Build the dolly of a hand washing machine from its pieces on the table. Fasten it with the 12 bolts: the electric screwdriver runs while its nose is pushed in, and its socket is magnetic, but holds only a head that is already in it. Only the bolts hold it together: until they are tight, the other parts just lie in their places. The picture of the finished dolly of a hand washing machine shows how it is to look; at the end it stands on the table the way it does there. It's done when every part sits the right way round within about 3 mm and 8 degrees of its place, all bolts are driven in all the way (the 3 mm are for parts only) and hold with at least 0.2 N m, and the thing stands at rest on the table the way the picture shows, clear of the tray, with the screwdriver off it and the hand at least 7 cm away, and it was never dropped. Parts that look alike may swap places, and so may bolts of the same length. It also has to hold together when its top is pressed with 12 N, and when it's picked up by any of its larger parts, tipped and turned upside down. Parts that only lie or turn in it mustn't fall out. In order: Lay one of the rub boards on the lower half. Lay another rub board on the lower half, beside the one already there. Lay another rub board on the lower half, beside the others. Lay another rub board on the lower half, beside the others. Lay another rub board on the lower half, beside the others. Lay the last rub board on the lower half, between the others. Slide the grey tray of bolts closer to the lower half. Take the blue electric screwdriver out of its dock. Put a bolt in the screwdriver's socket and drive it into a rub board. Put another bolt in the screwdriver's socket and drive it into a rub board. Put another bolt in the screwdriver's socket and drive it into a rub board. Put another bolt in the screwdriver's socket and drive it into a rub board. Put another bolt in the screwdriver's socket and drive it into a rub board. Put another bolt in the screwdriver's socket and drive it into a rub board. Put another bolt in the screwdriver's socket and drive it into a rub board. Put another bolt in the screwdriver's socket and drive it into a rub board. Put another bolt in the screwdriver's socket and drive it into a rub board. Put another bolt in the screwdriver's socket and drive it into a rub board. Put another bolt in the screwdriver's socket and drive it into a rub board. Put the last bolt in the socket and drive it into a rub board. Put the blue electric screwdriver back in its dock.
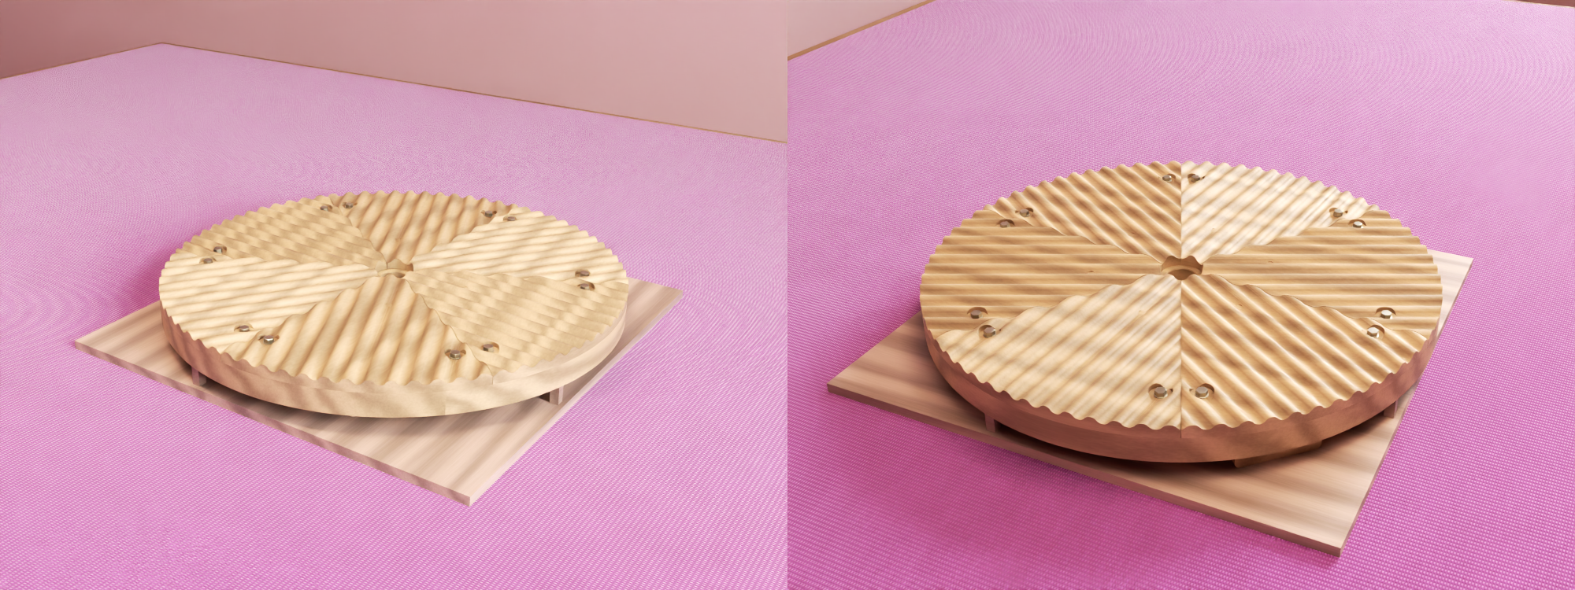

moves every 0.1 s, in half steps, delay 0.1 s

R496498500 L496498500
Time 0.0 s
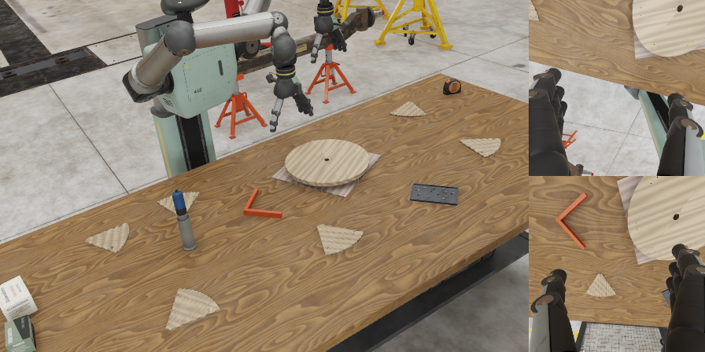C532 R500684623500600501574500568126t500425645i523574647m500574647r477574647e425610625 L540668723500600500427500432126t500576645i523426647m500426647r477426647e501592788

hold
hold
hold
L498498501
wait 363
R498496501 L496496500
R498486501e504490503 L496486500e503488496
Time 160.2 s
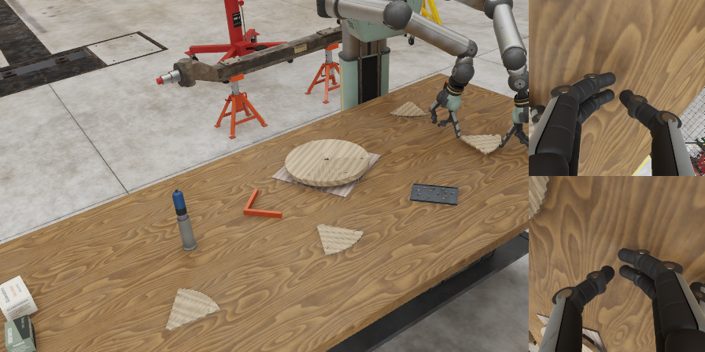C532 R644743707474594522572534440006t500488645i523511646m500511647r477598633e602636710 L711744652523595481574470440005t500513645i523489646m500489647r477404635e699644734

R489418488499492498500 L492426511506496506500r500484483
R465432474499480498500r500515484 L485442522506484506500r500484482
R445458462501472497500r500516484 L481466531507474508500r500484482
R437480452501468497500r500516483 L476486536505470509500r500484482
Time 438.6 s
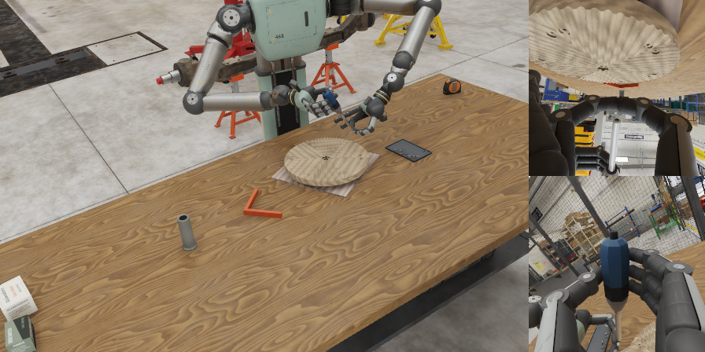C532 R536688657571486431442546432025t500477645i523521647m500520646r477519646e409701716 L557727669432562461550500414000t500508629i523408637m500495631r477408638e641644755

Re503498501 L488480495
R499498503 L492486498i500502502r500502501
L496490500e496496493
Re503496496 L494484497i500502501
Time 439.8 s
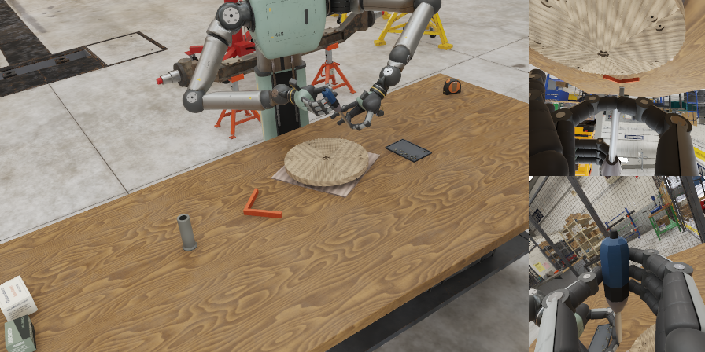C532 R535687657570485431442546432025t500477645i523521647m500520646r477519646e410699716 L554721667433563461550500414000t500509629i523412640m500495631r477412640e640641753

Le496492493
Re504512498 Lr500500501
L497492499e497496495
Re504508498 L500504504
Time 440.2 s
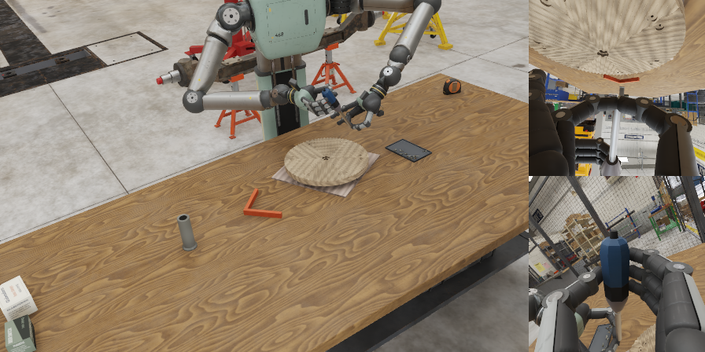C532 R535687657570485431443546432025t500477645i523521647m500520646r477519646e410700716 L554721667433563461550500414000t500509629i523412640m500495631r477412640e640640753

L500496500i500501500r500501500e498496496
Lr500499499
L497490499r500499499
Lr500501500
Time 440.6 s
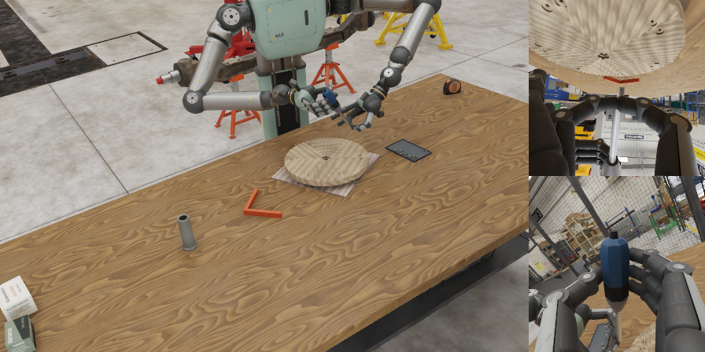C532 R535687657570486431442546432025t500477645i523521647m500520646r477519646e410700716 L554722667432562461550500414000t500509629i523413641m500495630r477412640e640641753

Lr500501500
hold
hold
hold
hold
hold
hold
hold
hold
hold
Rr500482494
hold
hold
Rr500482493
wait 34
Ri500480492
hold
hold
hold
hold
hold
hold
hold
hold
hold
hold
hold
hold
hold
hold
hold
hold
hold
hold
hold
L497496499t500498498m500502500
Lt500499500m500501500
L501498502t500501500m500499500
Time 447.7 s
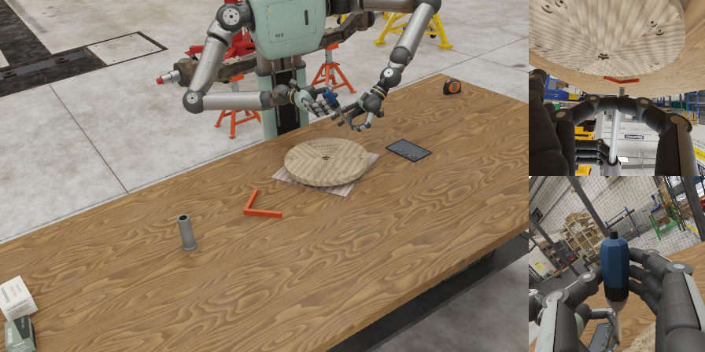C532 R535687657571486431443546432025t500477645i523520647m500520646r477519646e409700716 L554722667432562461550500414000t500509629i523413640m500496631r477413640e640641753

Ri500481493 L502502504
Rt500531486 L505508504t500502500m500498500
L508514507m500498500
R496494502 L516514509t500505500i500499499m500495500r500499499
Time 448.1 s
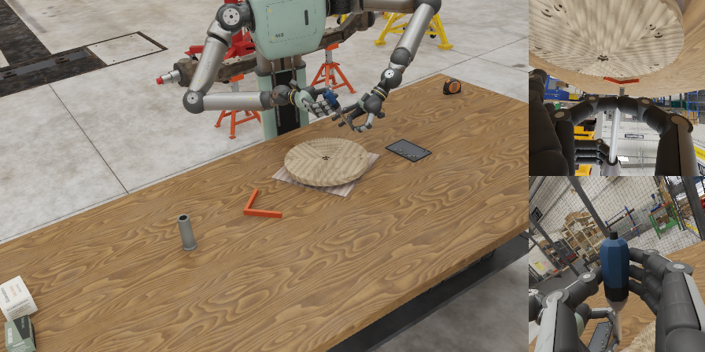C532 R536688657571486431442546432025t500477645i523520647m500520646r477519646e410700716 L555723667432562461550500414000t500510629i523413640m500494631r477413640e640641753

R493490499 L525508512t500503500i500492495m500495500r500492495
R487486498 L539502513504498500500i500488492r500488493
R481482499 L559500516512490500500t500500499i500488492r500488492
R485480497497498504500 L568502513523476504500i500492494m500499500r500492494
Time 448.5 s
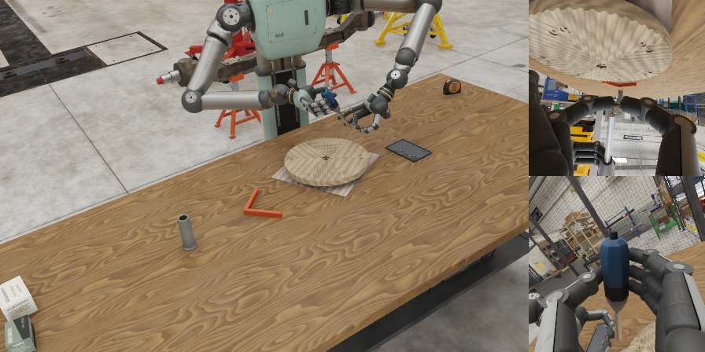C532 R534686657571486431442546432025t500477645i523520647m500520646r477519646e408699716 L563725669433563461552502414006t500513630i523405635m500489631r477404635e642642757

R497482495493492508500 L563508507540460506500i500495496r500496496
R513490495489486513500 L554510498551448506500
R527502495487482518500 L546510493554442507500r500498498e496486489
R537508496485480519500e503474464 L541510496549440507500
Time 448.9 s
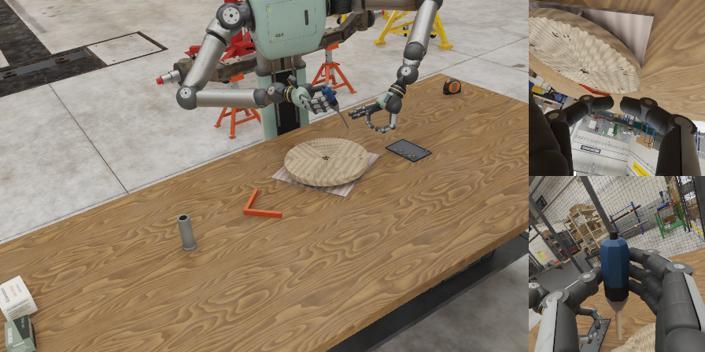C532 R535684656576488437444537426025t500477645i523520647m500520646r477519646e405694713 L576728670442572462575528440006t500513629i523398630m500489631r477399630e644641762

R542508498485478519500 L543510495549436505500
R543506499483478519500 L543508495546434505500
R544516501483478519500 L542514498542432507500
R542512498484478516500 L542510493539430504500
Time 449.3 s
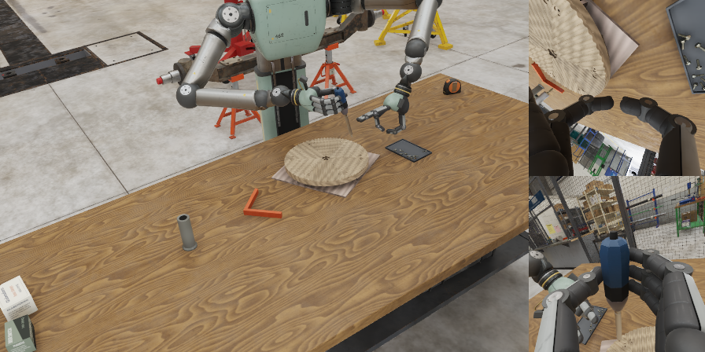C532 R545687655587493451453520414025t500477645i523520647m500519646r477519646e407689706 L586731669456583465589545495006t500513629i523398629m500489631r477397629e643638759

R542512498484478516500 L540510494536430503500
R538512499483480514500 L540510494534430504500
R535512501483482511500 L541510496531428503500
R530516500487484509500 L543510495528426501500
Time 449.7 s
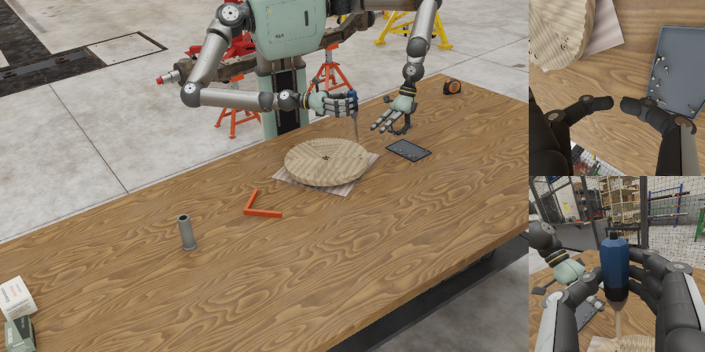C532 R554690655594498466466503406025t500477645i523520647m500519646r477519646e412686700 L596733667471590469575542552006t500513629i523398630m500489631r477397629e642639756

R524518498490486508500 L543512495525424500500e484502470
R516522500494490506500e519494485 L540512494522424499500
R505524502 L540512494517422498500e483504468
R499528503498498501500 L539516497516422496500
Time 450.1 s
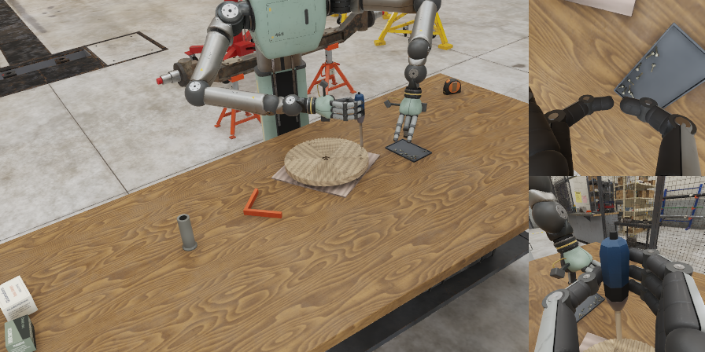C532 R559696655597501475475496403025t500477645i523520647m500519646r477519646e417684696 L606737666487596474532529590006t500513629i523398630m500489631r477397629e639640751

R499516503 L539512492511426496500
R498522505 L530532497508440498500
R499514503 L519544497504462498500
R498512501 L510552501501480497500
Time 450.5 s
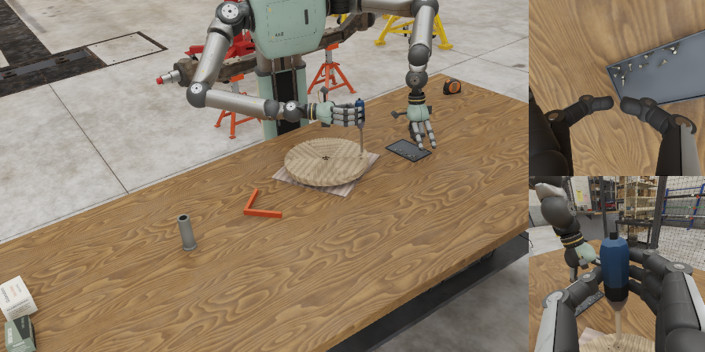C532 R559700655597500475475495403025t500477645i523520647m500519646r477519646e418686697 L614742665500598479485521597006t500513629i523398630m500489631r477397629e636643746

R498510501 L504542503
R498504501 L501524502
R497500504 L498508501
L497502504500500500500
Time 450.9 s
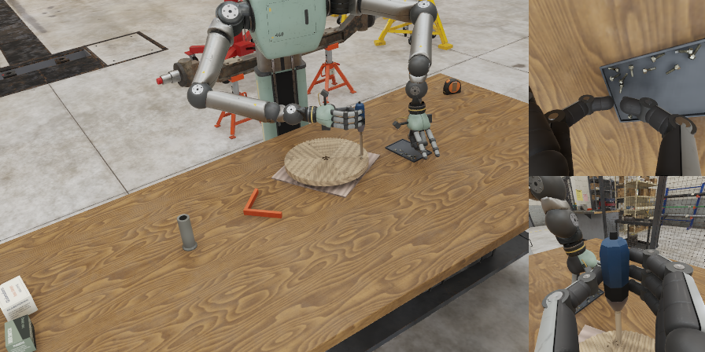C532 R559703654597501475475495403025t500477645i523520647m500519646r477519646e419687698 L615750665502598479480521596006t500513629i523398630m500489631r477397629e634648744

L499498503
hold
hold
hold
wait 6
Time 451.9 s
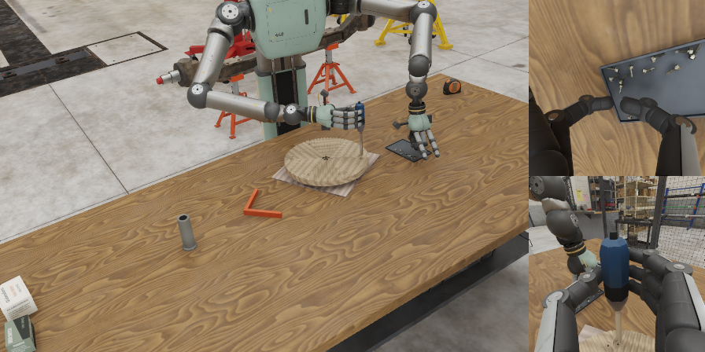C532 R559703655597501475475495403025t500477645i523520647m500519646r477519646e418687698 L615751665502598479480521596006t500513629i523398630m500489631r477397629e634648744

R497498504
R497504506
R495506507
hold
R497498504
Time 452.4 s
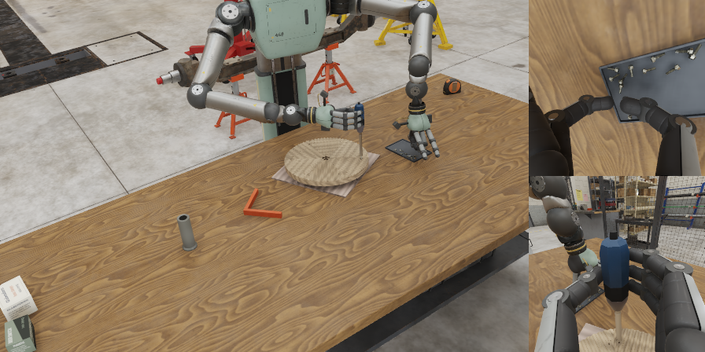C532 R559704655597501475475495403025t500477645i523520647m500519646r477519646e418688698 L615751665502598479480521596006t500513629i523398630m500489631r477397629e634648744

hold
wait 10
R496498502
R495506503
R496512505
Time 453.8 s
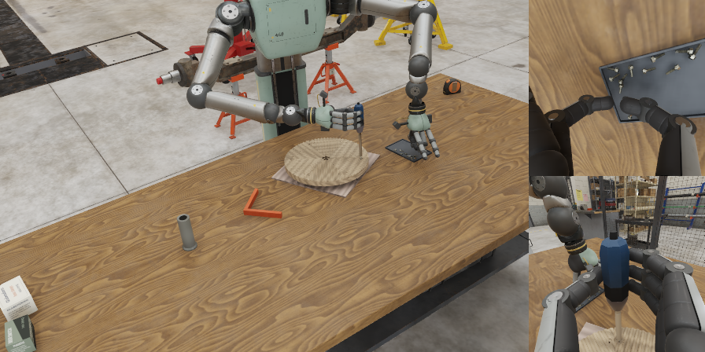C532 R559704656597500475475495403025t500477645i523520647m500519646r477519646e418688699 L615751665502598479480521596006t500513629i523398630m500489631r477397629e634648744

R497508504
hold
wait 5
R500502500
R498506501501500502500
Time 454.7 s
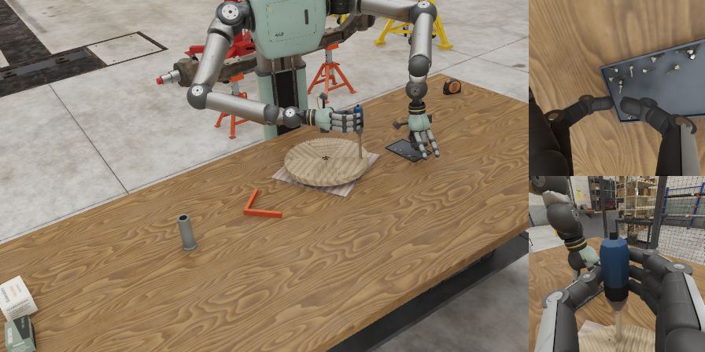C532 R558706656597500475475495403025t500477645i523520647m500519646r477519646e418688699 L615751665502598479480521596006t500513629i523398630m500489631r477397629e634648744

R499506503
hold
hold
hold
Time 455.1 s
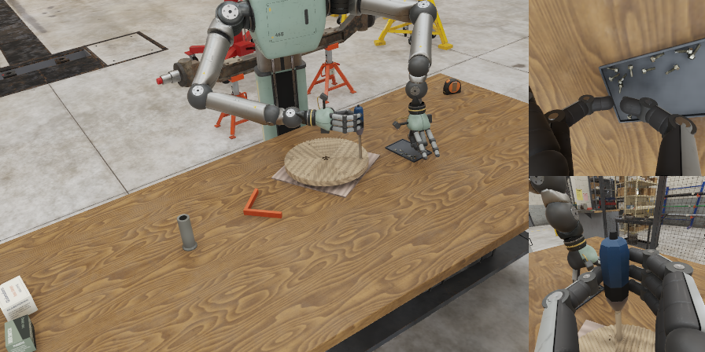C532 R559707656597501475475495403025t500477645i523520647m500519646r477519646e418689699 L615751665502598479480521596006t500513629i523398630m500489631r477397629e634648744

Re502512508 L498498501
R496508502
R496510502m500481493
R496510502
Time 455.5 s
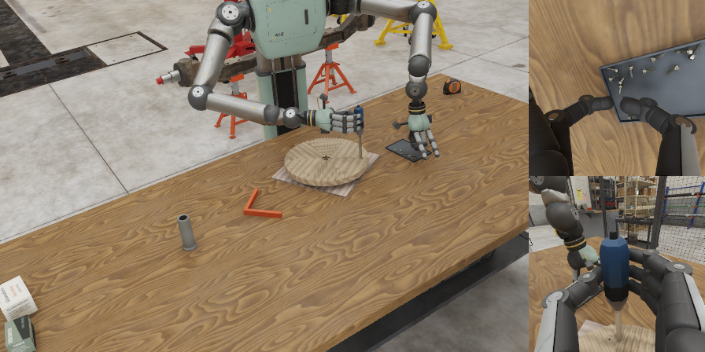C532 R558707656597501475475495403025t500477645i523520647m500519646r477519646e418690700 L615751665502598479480521596006t500513629i523398630m500489631r477397629e634648744

R497512504
hold
R499512503
hold
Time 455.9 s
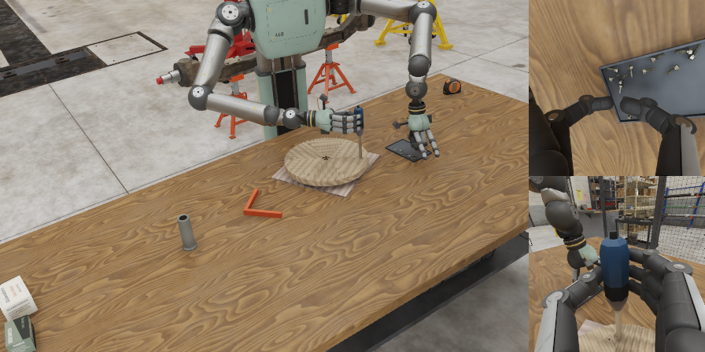C532 R558707656597500475475495403025t500477645i523520647m500519646r477519646e419690700 L615751665502598479480521596006t500513629i523398630m500489631r477397629e634648744

R496514502
hold
hold
R497512504
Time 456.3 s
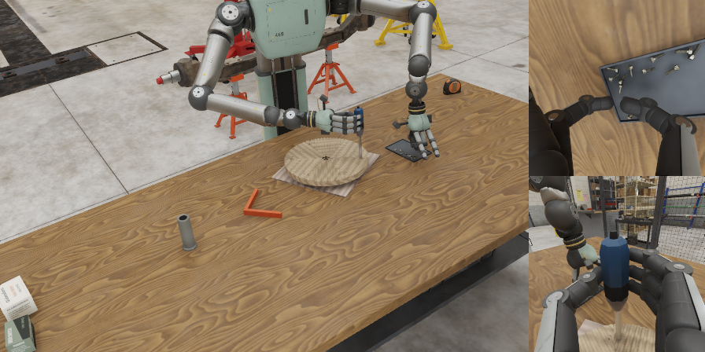C532 R559708656597500475475495403025t500477645i523520647m500519646r477519646e419691701 L615751665502598479480521596006t500513629i523398630m500489631r477397629e634648743

R497514504
hold
hold
R496514502
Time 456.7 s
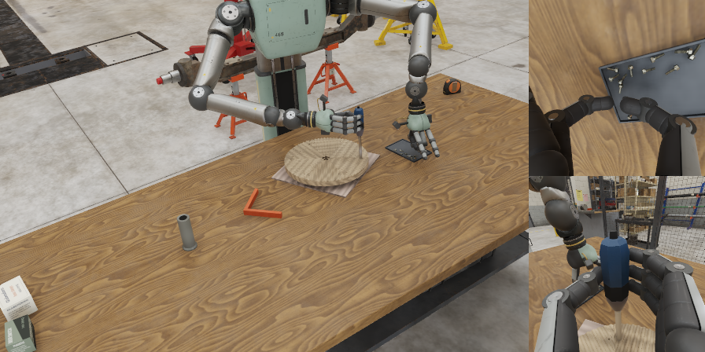C532 R559708656597500475475495403025t500477645i523520647m500519646r477519646e419691701 L615751665502598479480521596006t500513629i523398630m500489631r477397629e634648743

hold
hold
R497514504
hold
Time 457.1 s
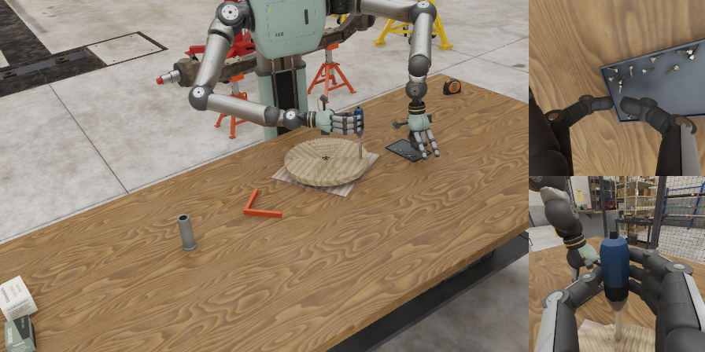C532 R559708656597500475475495403025t500477645i523520647m500519646r477519646e419691701 L615751665502598479480521596006t500513629i523398630m500489631r477397629e634648743

hold
R496516502
hold
hold
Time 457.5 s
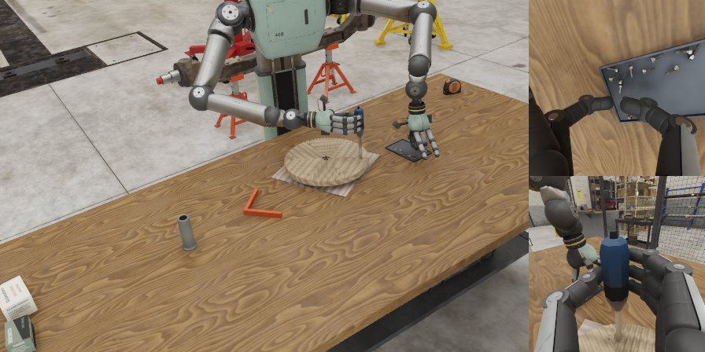C532 R559708656597500475475495403025t500477645i523520647m500519646r477519646e419691701 L615750665502598479480521596006t500513629i523398630m500489631r477397629e634648743

hold
hold
L498500501
L498506501500504500500
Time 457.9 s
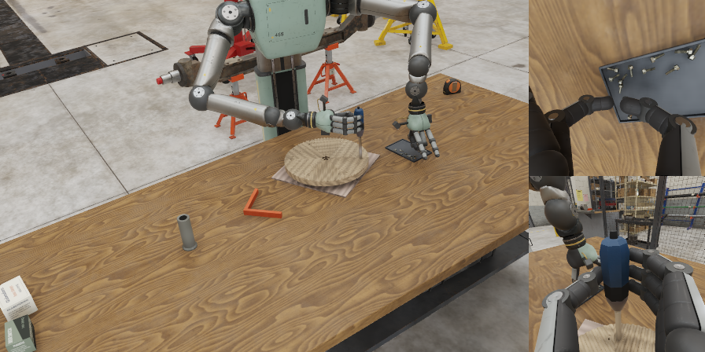C532 R559708656597500475475495403025t500477645i523520647m500519646r477519646e419691701 L615751665502598479480521596006t500513629i523398630m500489631r477397629e634648743

L498514501500508500500
L498518501500508500500
L498516501500506500500
L498512501500504500500
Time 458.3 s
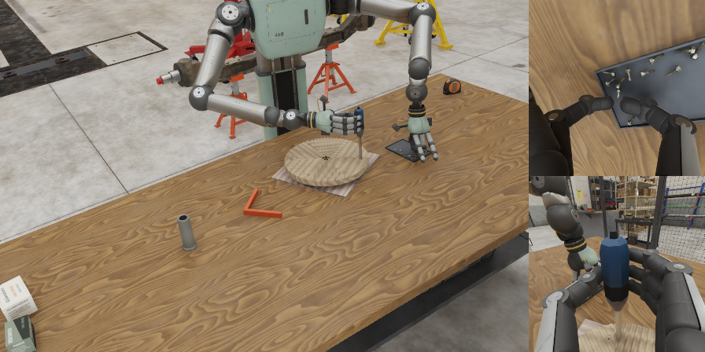C532 R559708656597500475475495403025t500477645i523520647m500519646r477519646e419691701 L615754665501598479485520597006t500513629i523398630m500489631r477397629e633649743

R496516505 L498510501
L498508501
R496514502 L499504503
L500500504502500499500
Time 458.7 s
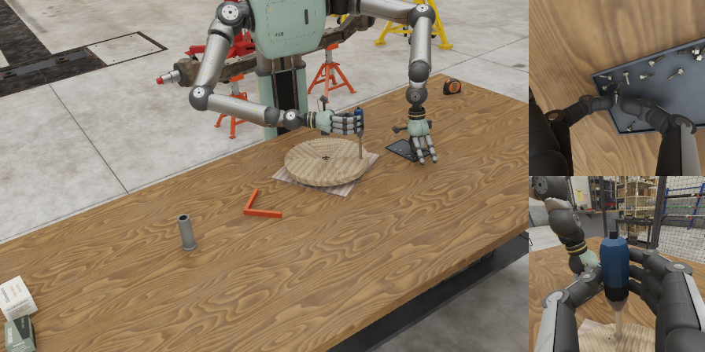C532 R559709656597500475475495403025t500477645i523520647m500519646r477519646e419691701 L614756665501598480486520597006t500513628i523398630m500489631r477397629e633651743

R496516502 L499500507504500500500t500501501
L499500507508500507500
L499500507508500511500
L498500505508500510500
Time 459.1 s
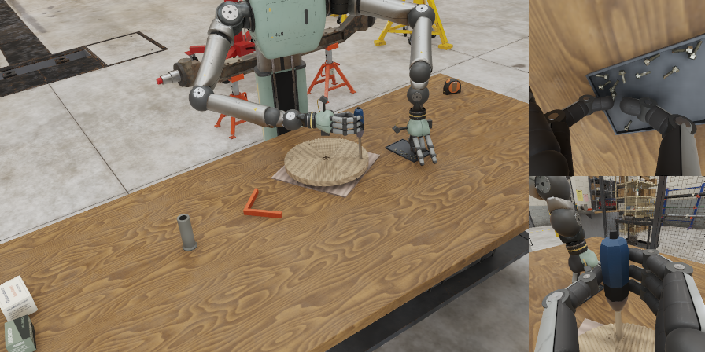C532 R559709656597500475475495403025t500477645i523520647m500519646r477519646e419691701 L614756666498599484486516598006t500513629i523398630m500489631r477397629e632651742

L499502503506500503500
hold
hold
hold
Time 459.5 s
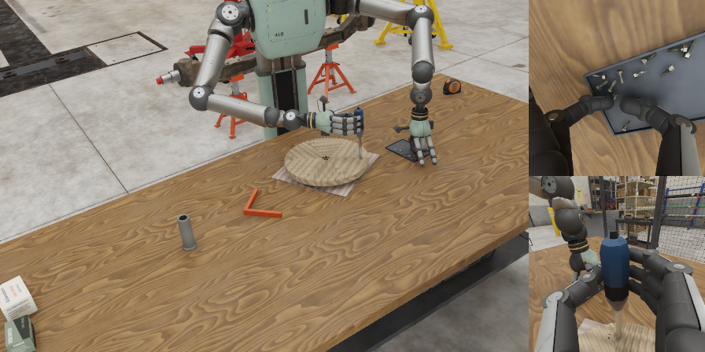C532 R559709656597500475475495403025t500478644i523521647m500520647r477519646e419691701 L614756667495599487485512598006t500513628i523398630m500489631r477397629e631651740

Rt500529487i500479492m500479491r500479491 Lt500497501m500504500
R496516502r500480492 Lt500496501m500505500
Ri500480493m500480492r500481492 L500502500m500505500
Rt500531486i500481493 Lt500496500m500505500
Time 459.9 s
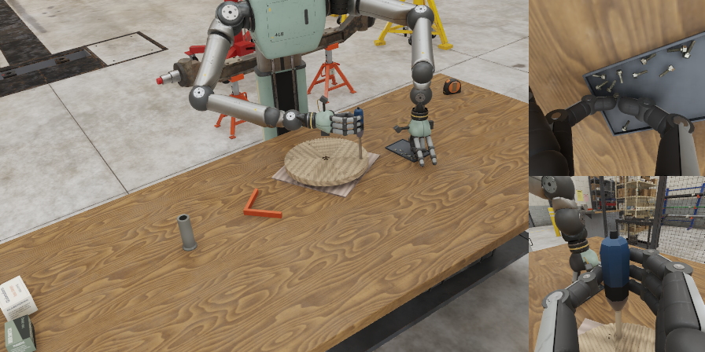C532 R559709656597500475475495403025t500477645i523520647m500520646r477519646e419691701 L614756667495599487485512598000t500510629i523398630m500492631r477397629e631651740

Lt500496501m500503500
Lt500499499m500504497r500501501
L500500500t500499498i500502502m500506496r500504504
L500496500t500497497i500504504m500508495r500506505
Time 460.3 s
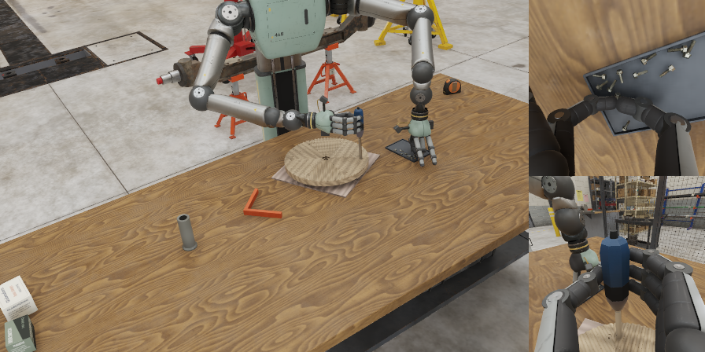C532 R559709656597500475475495403025t500477645i523520647m500520646r477519646e419691701 L614756667495599487485512598000t500508629i523398630m500494631r477398629e631651740

L498488501t500496498i500506505m500508496r500506505
L498480501t500495497i500506505m500508496r500506505
L498476501t500494497i500505504m500509495r500506505
L498470501t500494496i500505504r500507505
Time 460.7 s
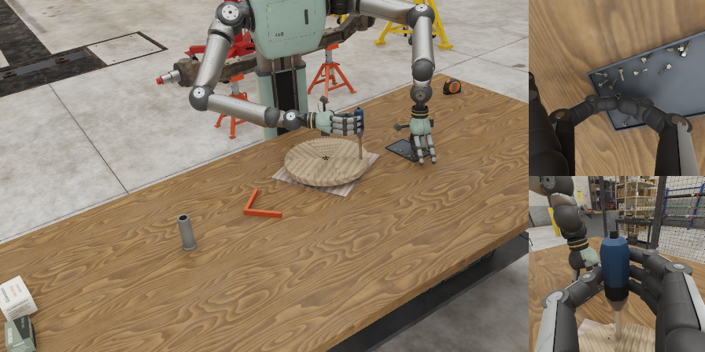C532 R559709656597500475475495403025t500477645i523520647m500520646r477519646e419691701 L614754666495599487485512598000t500509629i523404635m500495631r477404635e631650741

L498474501t500493496m500510494r500503502
Li500503502m500511493r500501501
Lt500493495i500503502r500503502
Lm500512492r500505503
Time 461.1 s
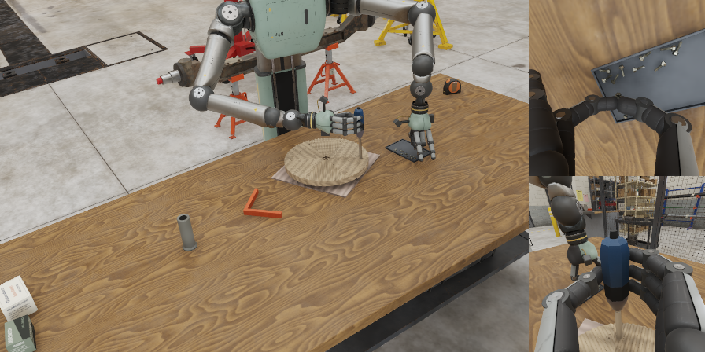C532 R559709656597500475475495403025t500477645i523520647m500520646r477519646e419691701 L614750666495599487485512598000t500508629i523409638m500495631r477408638e632648742

Lt500493496i500503502m500511494r500503502
Lt500496497m500506496r500501501
Lt500497498i500500499m500505497r500499499
Li500497498r500496497
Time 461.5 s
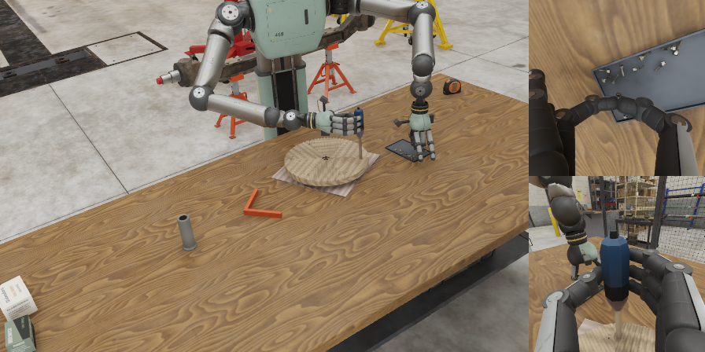C532 R559709656597500475475495403025t500477645i523520647m500520646r477519646e419691701 L614750667495599487485512598000t500508629i523411640m500495631r477411640e632648741

Li500497498r500494495
Li500499499r500491494
Li500498499
R496514502 L498496501i500499499
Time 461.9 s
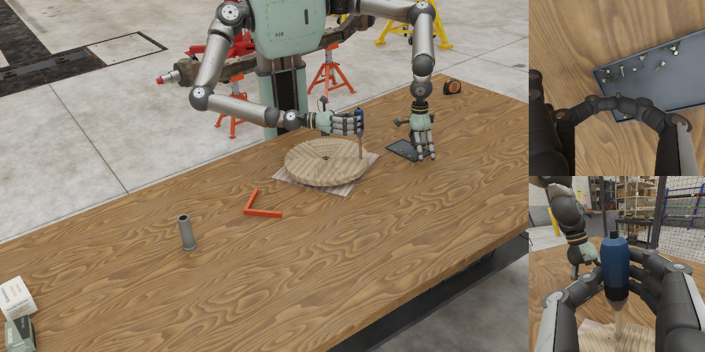C532 R559709656597500475475495403025t500477645i523520647m500520646r477519646e419691701 L614750667495599487485512598000t500508629i523409638m500495631r477409639e632648742

R496506502 L500484500
R496496502 L498466501i500497498
R496484502 L489444504497498506500e511472512
R497476504e496488493 L473430505494494515500m500504498r500498498
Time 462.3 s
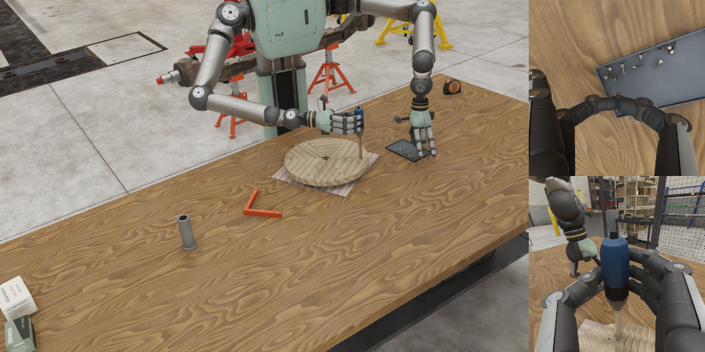C532 R559708655597501475475496403025t500477645i523520647m500520646r477519646e419691701 L614745666495599487485512598000t500508629i523409639m500495631r477406636e633646742

R497456504 L448438510490488528500e528488539
R494446506500502500500e488488491 L424462519488484541500
R478440505510514492500 L414470517487482548500
R460446506519524485500 L412478518487480551500
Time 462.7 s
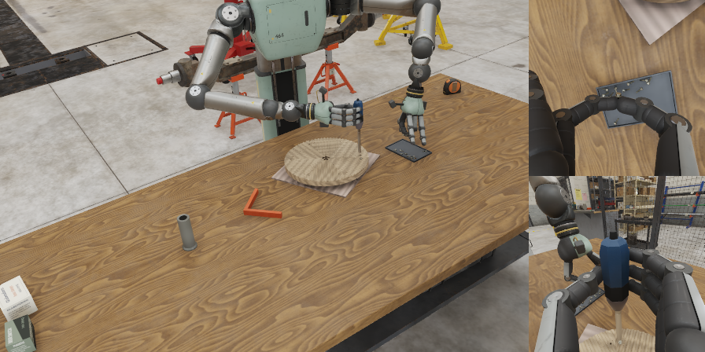C532 R558698656596501473473497404025t500477645i523520647m500519646r477519646e417689699 L601734668474594478472515595000t500508629i523405636m500495631r477408638e639643751

R450468509526530481500 L410486519489482551500
R445472507528534476500e476530543 L406484515490482553500
R446482509529534473500 L403484510494484551500
R447484506527532469500 L397484508494488547500
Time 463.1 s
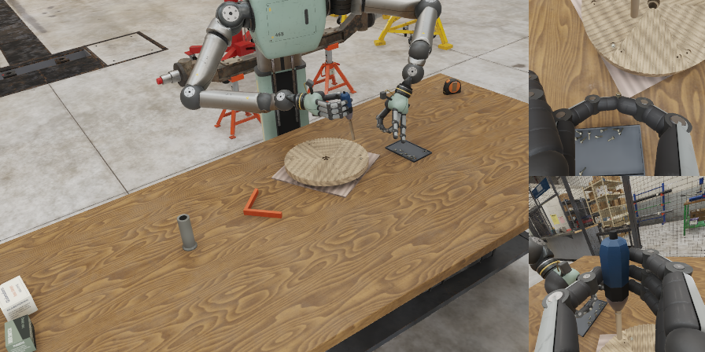C532 R547691657587495451453520414025t500477645i523520647m500519646r477519646e410692707 L581730671446577466455508589000t500508629i523405636m500495631r477408638e644650763

R451486506521528472500 L402484499495492532500
R460486506517524477500 L413486491498496517500
R471490505513518482500 L432490487
R480494504508512486500 L456496490499500503500
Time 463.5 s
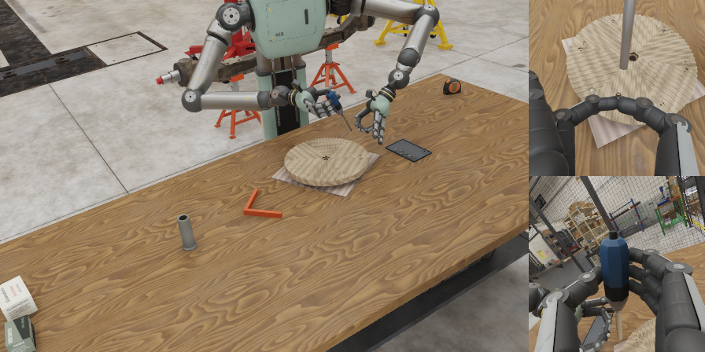C532 R537688657574489434444543429025t500477645i523520647m500519646r477519646e408699717 L561726670433564461450500587000t500508629i523405636m500495631r477408638e643657764

L477496496
R497496504501502497500
R499496503499502498500 L499498503
Lt500496497
